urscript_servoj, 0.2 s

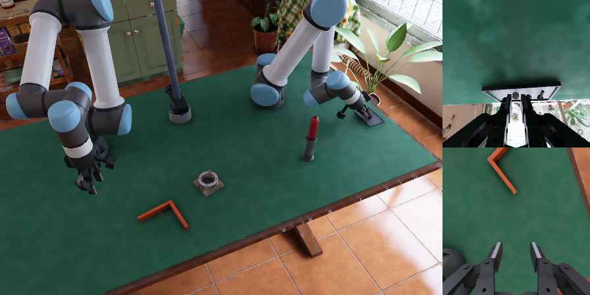R joints -18 -17 126 109 90 -78, 430 -400 962, 1 0 -100, 87 -50 0, 46. L joints -55 27 149 215 105 -161, 370 743 791, 13 64 -75, -98 19 0, 16. Camera 1264 -281 1825, -66 25 -71, 38 92 -4
servoj([-0.3149, -0.3013, 2.2028, 1.9019, 1.5695, -1.3615]) # right
rq_move(117) # right
servoj([-0.9596, 0.4775, 2.6033, 3.7502, 1.8382, -2.8169]) # left
rq_move(208) # left

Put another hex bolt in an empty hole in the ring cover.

rq_move(234) # left
